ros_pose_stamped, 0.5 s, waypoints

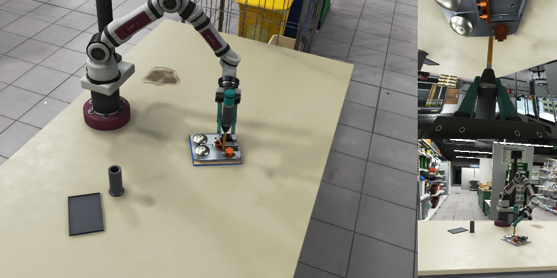R 478 -51 906, 27 -77 -58, 94 34 0, 33. Camera 786 -1160 1820, -24 73 -64, 93 36 7
pose: {position: {x: 0.4783, y: -0.0510, z: 0.9057}, orientation: {x: 0.511, y: 0.726, z: -0.265, w: 0.375}}
gripper: {position: 0.0330}

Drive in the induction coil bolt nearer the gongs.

pose: {position: {x: 0.4822, y: -0.0522, z: 0.8881}, orientation: {x: 0.509, y: 0.727, z: -0.264, w: 0.378}}
gripper: {position: 0.0000}
